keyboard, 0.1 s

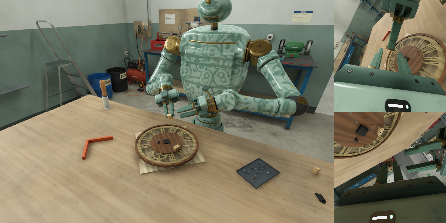R 7 403 699, 11 47 -87, 93 -37 -8, 16. L 58 389 682, -93 35 9, 35 80 48, 39. Base. Camera 578, -1 49 87, 100 1 0

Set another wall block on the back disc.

R> f2 w1 i1 q1 j1 x16 L> d6 s2 k1 l1
